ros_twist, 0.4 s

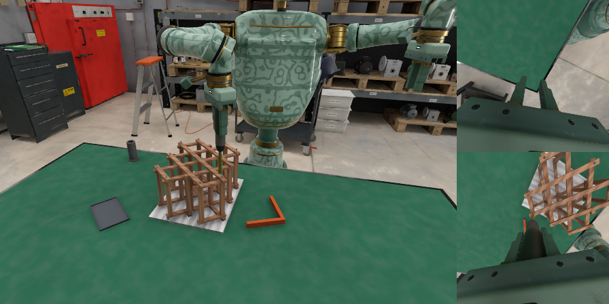R 554 -240 341, -1 3 -100, -92 -40 0, 34. L 465 335 446, 0 0 -100, -100 5 0, 26. Base. Camera 1241 -232 628, -88 2 -47, 2 100 2

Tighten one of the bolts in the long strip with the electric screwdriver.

right_twist: {linear: {x: -0.004, y: 0.012, z: -0.012}, angular: {x: 0.00, y: 0.00, z: 0.00}}
right_gripper: {position: 0.024}
left_twist: {linear: {x: 0.000, y: 0.000, z: 0.000}, angular: {x: 0.00, y: 0.00, z: 0.00}}
left_gripper: {position: 0.026}
cmd_vel: {linear: {x: 0.000, y: 0.000}, angular: {z: 0.000}}
